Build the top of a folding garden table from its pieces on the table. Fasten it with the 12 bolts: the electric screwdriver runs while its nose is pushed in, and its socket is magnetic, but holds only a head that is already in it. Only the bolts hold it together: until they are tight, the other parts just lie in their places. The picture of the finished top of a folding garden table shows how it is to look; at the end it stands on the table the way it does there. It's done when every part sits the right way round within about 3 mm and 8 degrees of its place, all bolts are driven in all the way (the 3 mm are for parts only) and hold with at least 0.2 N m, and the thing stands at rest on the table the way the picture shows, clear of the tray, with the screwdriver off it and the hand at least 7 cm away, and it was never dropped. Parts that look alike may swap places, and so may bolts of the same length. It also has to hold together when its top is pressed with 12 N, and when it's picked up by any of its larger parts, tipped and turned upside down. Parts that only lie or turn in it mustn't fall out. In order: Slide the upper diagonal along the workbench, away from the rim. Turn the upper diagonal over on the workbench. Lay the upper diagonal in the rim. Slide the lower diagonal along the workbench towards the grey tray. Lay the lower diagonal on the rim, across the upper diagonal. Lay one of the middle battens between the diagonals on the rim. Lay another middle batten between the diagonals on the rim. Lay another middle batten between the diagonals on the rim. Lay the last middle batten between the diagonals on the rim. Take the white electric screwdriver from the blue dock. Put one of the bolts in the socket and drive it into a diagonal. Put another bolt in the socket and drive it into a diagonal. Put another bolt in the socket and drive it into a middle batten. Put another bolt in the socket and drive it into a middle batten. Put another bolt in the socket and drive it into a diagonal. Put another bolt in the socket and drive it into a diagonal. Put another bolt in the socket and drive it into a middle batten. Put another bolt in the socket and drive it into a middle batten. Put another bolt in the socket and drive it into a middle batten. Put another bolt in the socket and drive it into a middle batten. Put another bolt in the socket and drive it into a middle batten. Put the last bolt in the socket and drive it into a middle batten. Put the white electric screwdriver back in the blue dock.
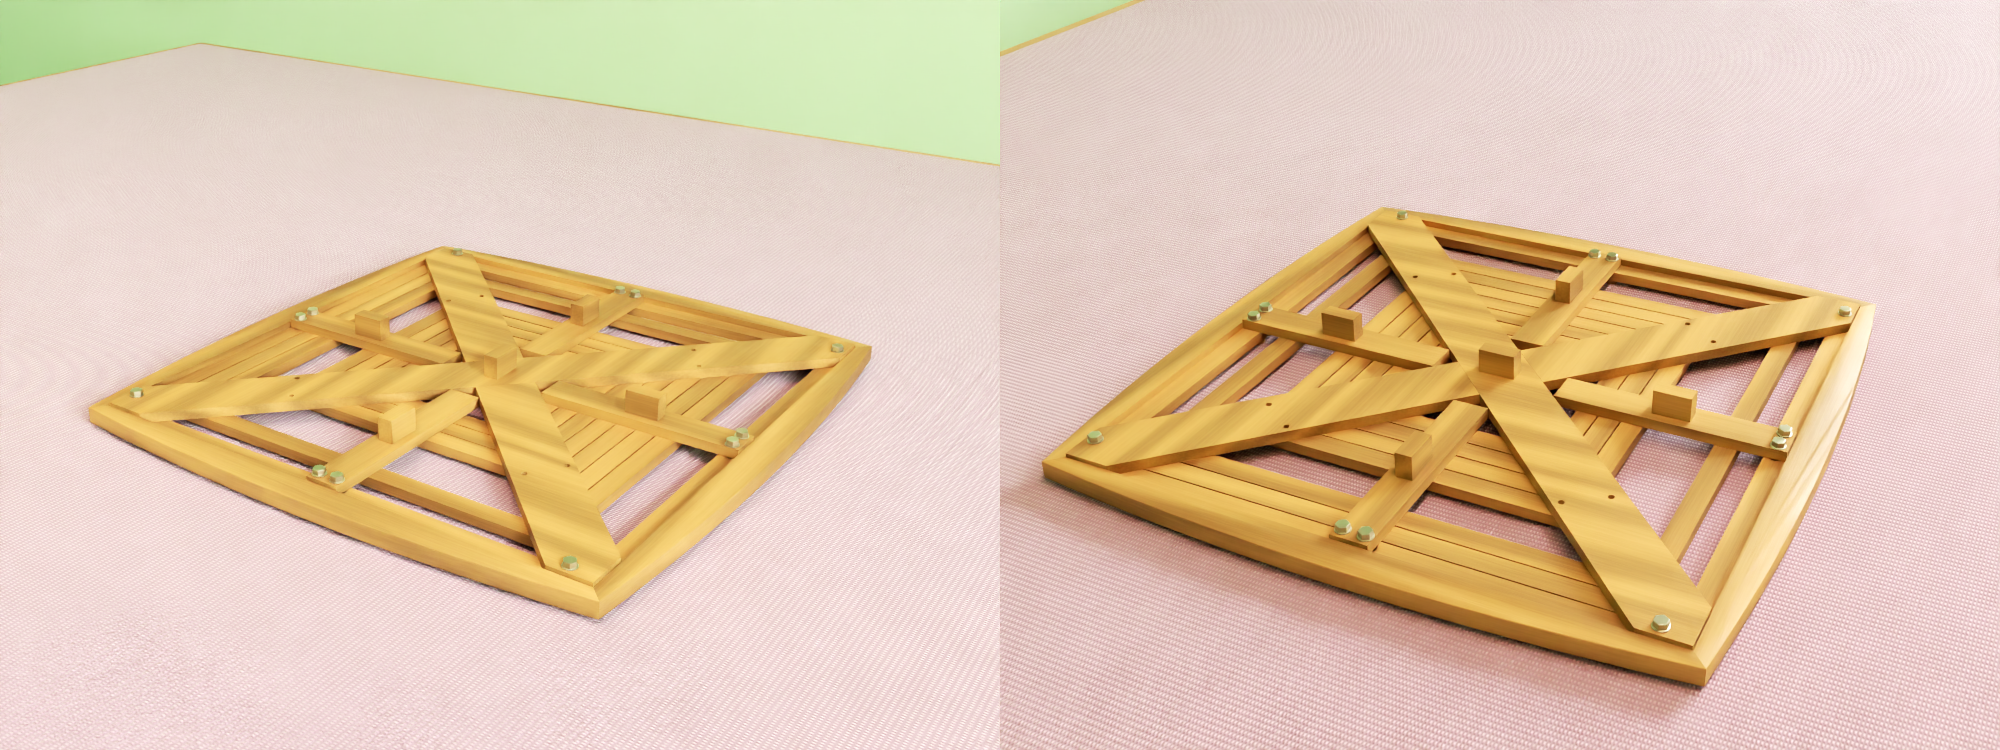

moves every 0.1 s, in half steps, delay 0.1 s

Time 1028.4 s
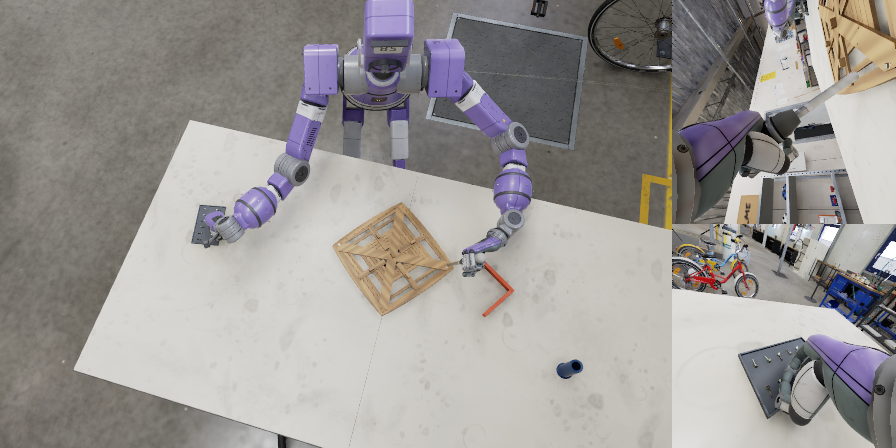C566 R380920427482598490449500586000t518540605i519553607m507545563r490543556e452879467 L590880370485521403594534493000t535437603i520463569m505464568r491468563e631871486

R504480495500496500500 L496488503
R512466488498488504500 L488482506502498501500
R526460477497478505500 L473480509503494504500m500491492
R540464468498470508500 L459482516504490506500
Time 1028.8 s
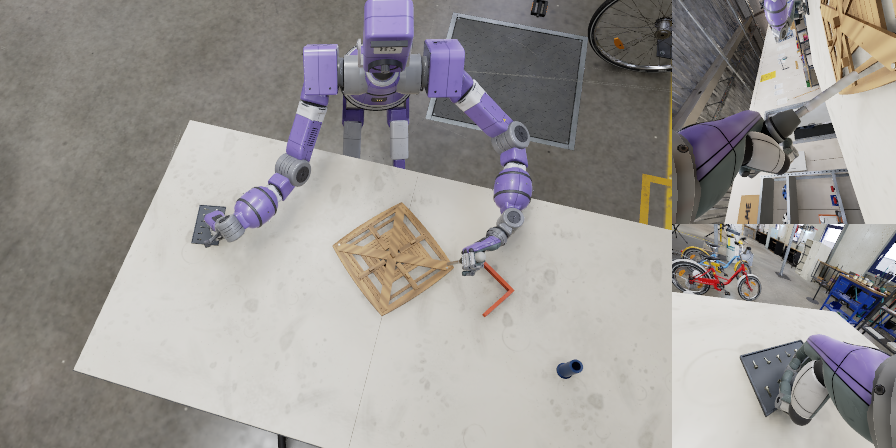C566 R382915425481598488444500583000t518540606i519553607m507545563r490543556e455880467 L588878370486521403593535494000t535437603i520464569m506465568r491468563e632870487

R543464461498466510500 L448480520503486508500
R544462459496464509500 L443480522504486511500
R544460459494464508500 L439478522504486511500i501490488r499491492
R544458459494462508500 L435476525502486510500m499491492
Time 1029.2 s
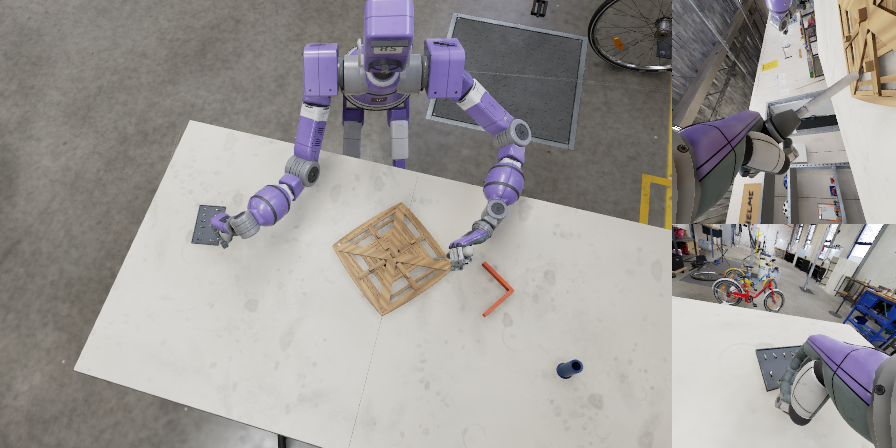C566 R390909418479596482428498569000t518540606i519553607m507545563r490543556e461884469 L579875373493522403592540502000t535437603i520464569m506465568r491468563e632871489

R540462462492462507500 L437476525502484510500
R540464463492462507500e515518514 L437478525502484510500
R539470470493464506500 L440478523503486508500
R540472472491462505500e505520522 L439478522503486508500
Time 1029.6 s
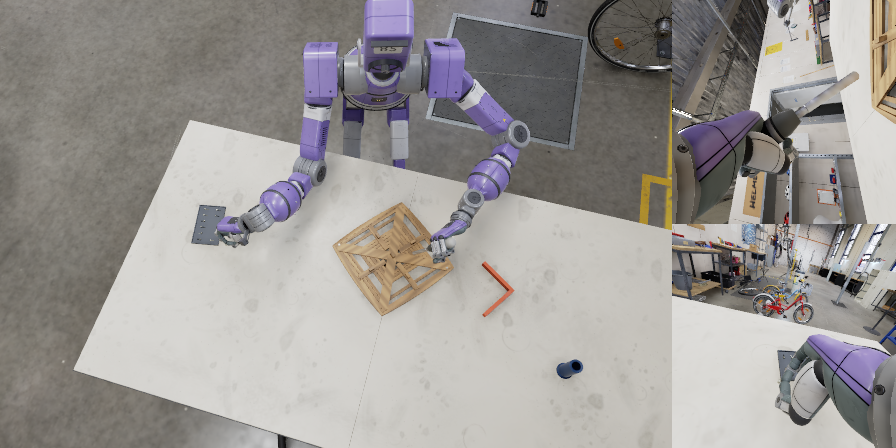C566 R399899409481594471411496545000t518540606i519553607m507545563r490543556e466888472 L565870379503523403587547514000t535437603i520463569m505464569r491467563e631872487

R542472473489462504500e489520528 L438476524502486510500
R542472473489462504500e471518533 L435476525501486512500
R542472471489462504500e461514530 L435478525502486510500r499492491
R542474471490462502500e464510525 L436480523502484510500
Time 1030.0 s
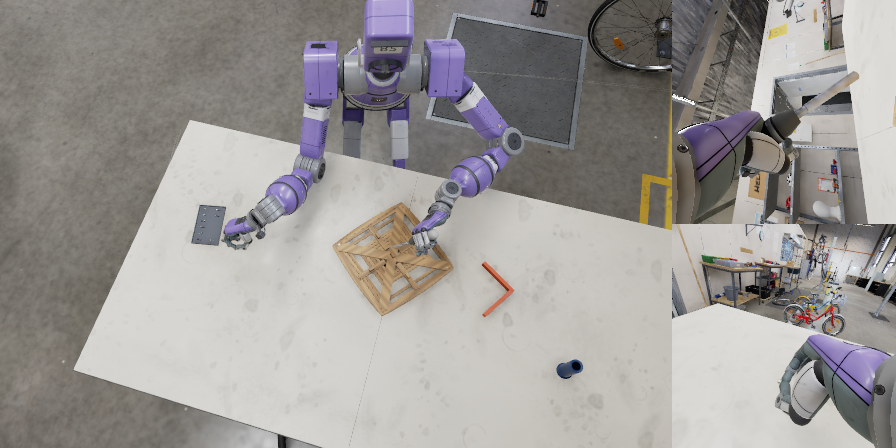C566 R409893402487591460402495519000t518540606i519553607m507545563r490543556e462892478 L552865384511524404582553523000t535437603i520463569m505464569r491467563e623876482

R540476472491464500500 L437480521500484509500
R538476476489464499500 L437478521500486509500
R540478481489462499500 L436478523499486511500
R539482488489462499500t500502499i501496497 L438478524499484511500
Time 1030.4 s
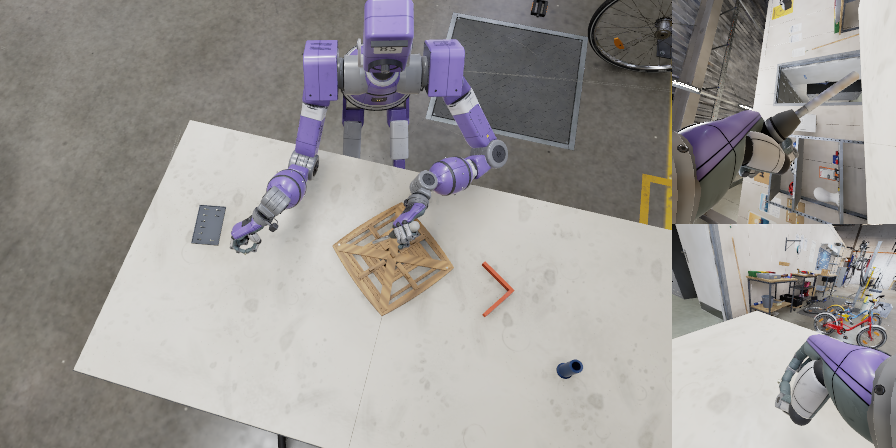C566 R417889397497588452400494496000t518540606i519553607m507545563r490543556e460893480 L541861388519525405576557531000t535437603i520463569m505464569r490467563e613881477

R538486489490464498500 L438478524500484509500
R540490490489464495500 L441478521500486509500m501492491
R540490490489462495500e488508521 L448480520498488508500
R539490492491462496500 L459484516498490508500
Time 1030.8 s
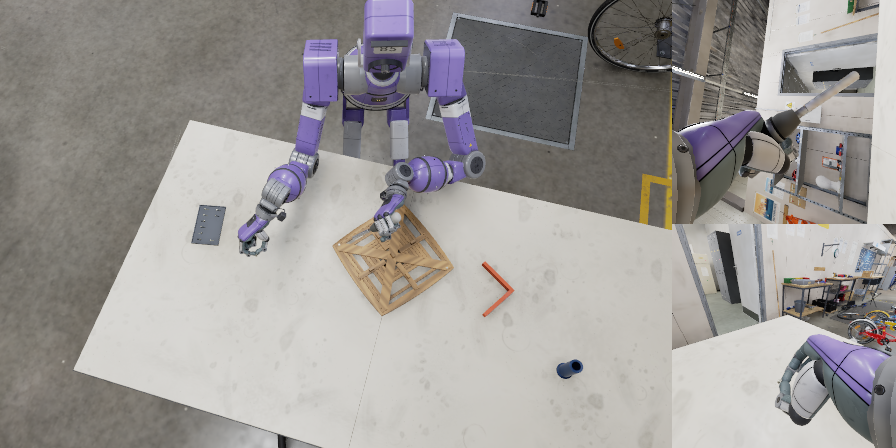C566 R426885394512584447405494470000t518540605i519553607m507545563r490543556e459895483 L528857393528526408568563538000t535437603i520463569m505464568r490467563e596888473

R540490490491462496500 L466488515499492506500
R542492491490462493500 L478492509
R539496497490462493500 L489496504501498503500m500491492
R537500502492464494500
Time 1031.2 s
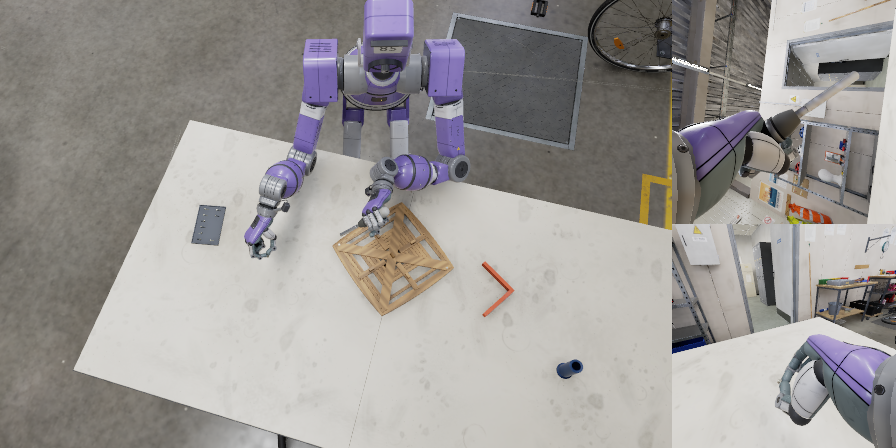C566 R436883392531579447418494443000t518540605i519553607m507545563r490543556e457896487 L521854396532527409563566541000t535437603i520463569m506465568r490467563e585890472

R536502504493464492500 Lr500491491
R538504505494462490500
R538506505494462490500
R538506505495462491500
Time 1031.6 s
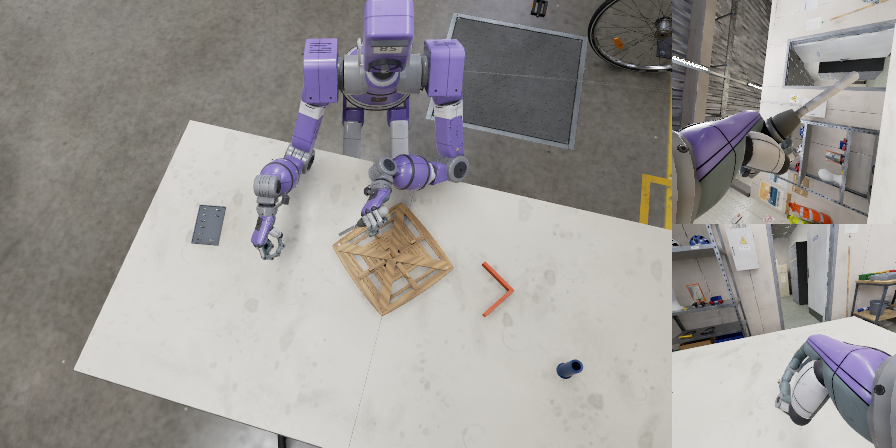C566 R444883393546575453433495426000t518540605i519553607m507545563r490543556e455897489 L521854396532527409563566541000t535437603i520463569m506464568r491467563e585890472

R539506506496462489500 Lm499491492
R541508506496462489500
R542510509496464489500
R540512513498462490500
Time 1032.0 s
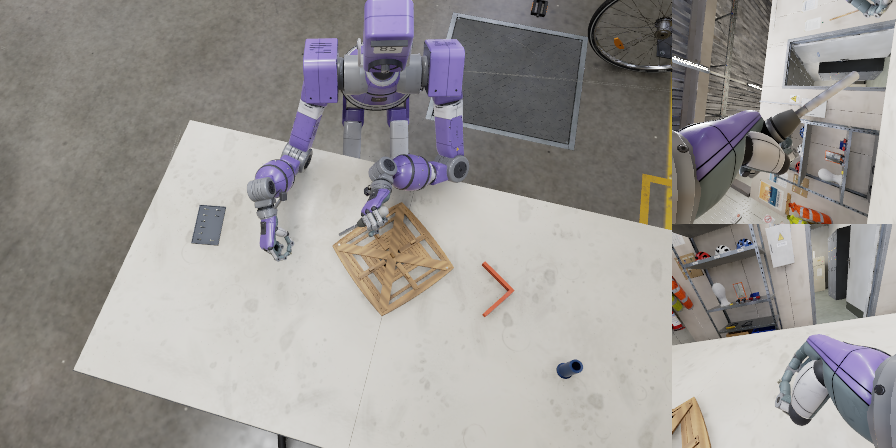C566 R454885395564569467458496409000t518540605i519553607m507545563r490543556e452897490 L521854396532527409563566541000t535437603i520463569m505464568r491467563e585890472

R540514514501462489500
R541516515501462489500
R541516515501462489500
R542516514501462489500
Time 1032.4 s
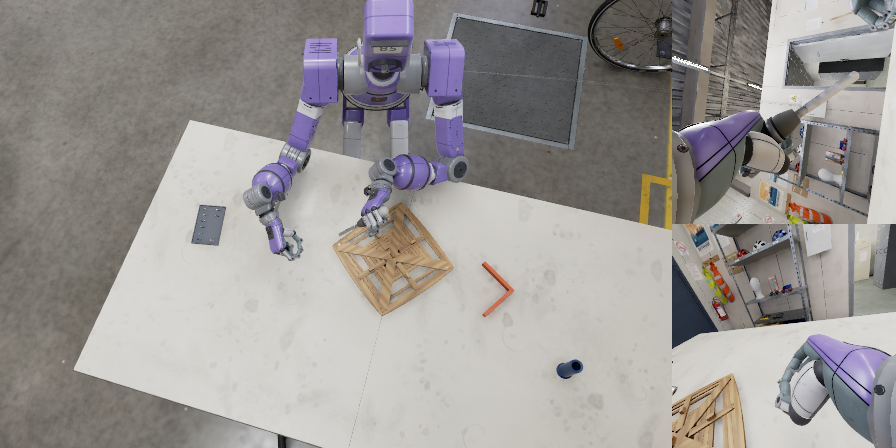C566 R463888399575564486484498401000t518540605i519553607m507545563r490543556e451896489 L521854396532527409563566541000t535437603i520463569m505464568r491467563e585890472

R542516514502464490500
R539514512504466491500 Lm500491491
R532510511503472493500 Lr499492490
R523508509503480495500
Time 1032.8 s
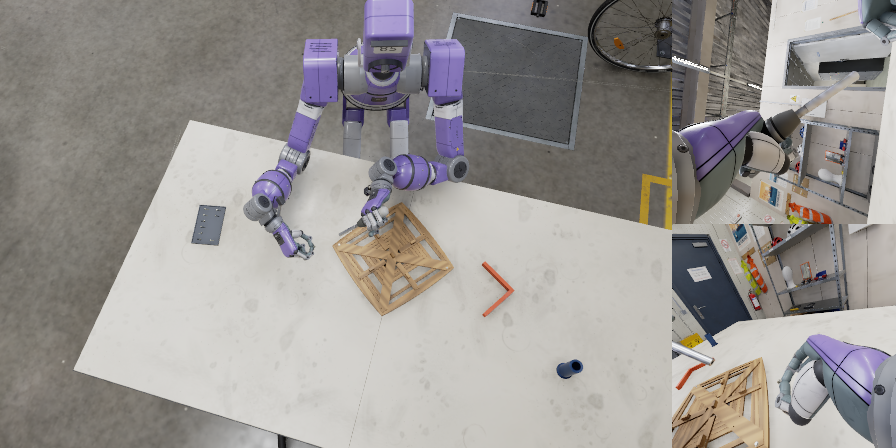C566 R471890402581559507509500400000t518540605i519553607m507545563r490543556e451894486 L521854396532527409563566541000t535437603i520463569m505464568r491467563e585890472

hold
R502500501
hold
Lm501491492
hold
Lr499491491
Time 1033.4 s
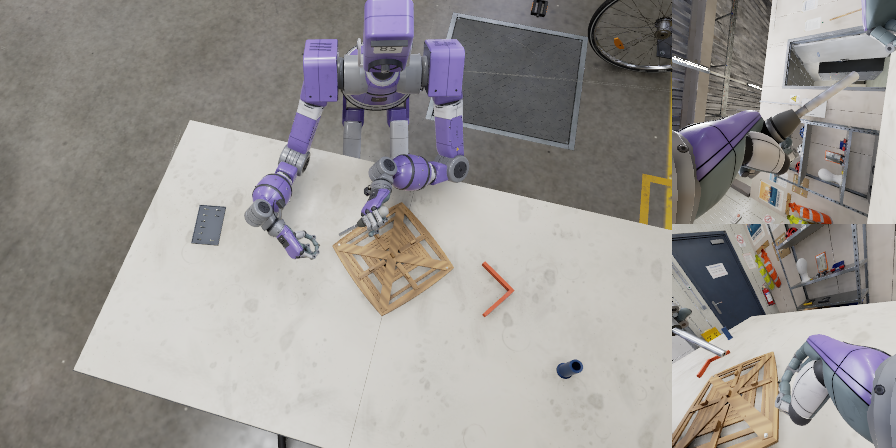C566 R473891403581557513515500401000t518540605i519553607m507545563r490543556e451893485 L521854396532527409563566541000t536437603i520464569m505465568r491468562e585890472

Lm500491492
hold
hold
Li502490488
hold
hold
hold
Lm499491492
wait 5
Lm500491492r500491492
Rt500502500 Li501490489
hold
L487506498498502499500
L473516496494506499500i501490488
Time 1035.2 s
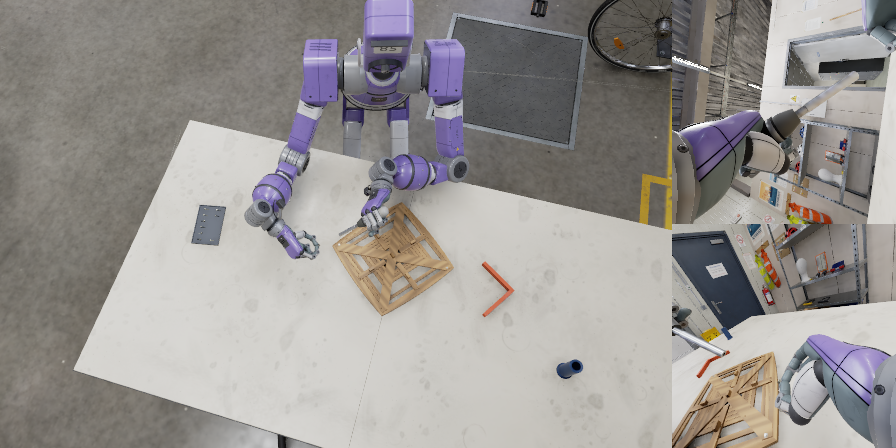C566 R474891403581557513515500401000t518541606i519553607m507545563r490543556e451893485 L521855395532526409563566541000t535437603i520463569m505464569r491467563e584890472

L457528493492510498500e490504502
L447536490489512499500
L452534490491510500500r499492491
L459530494496506500500
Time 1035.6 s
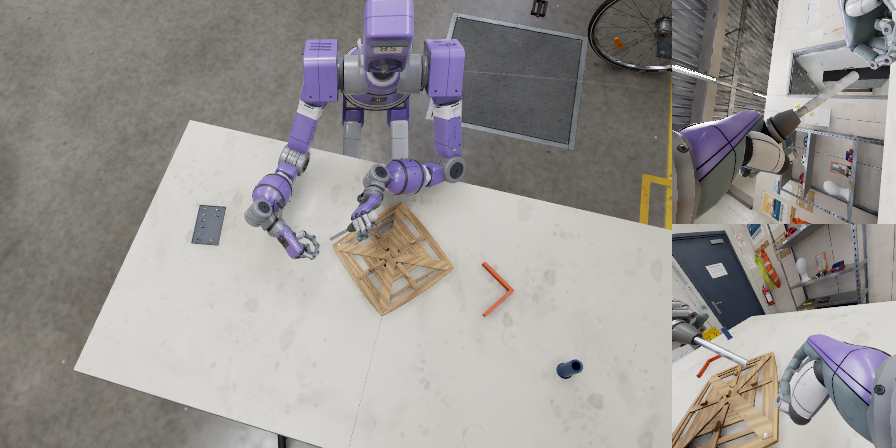C566 R473891403581557513515500401000t518541606i519553607m507545563r490543556e451893485 L510861393525519405566568531000t535437603i520463569m505464569r491467563e581892474

L469526496498502499500
L474524499
L485516499
L496506500
